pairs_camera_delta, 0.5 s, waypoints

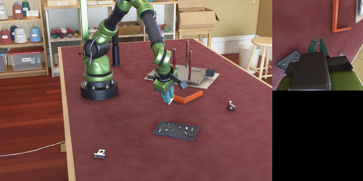R 126 26 1398, 17 64 75, 56 -69 46, 17. Camera 617, -1 -93 -37

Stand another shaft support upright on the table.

position x=-32 y=+0 z=+48 rotation rx=+6.5 ry=-21.3 rz=+26.3 grip=-8
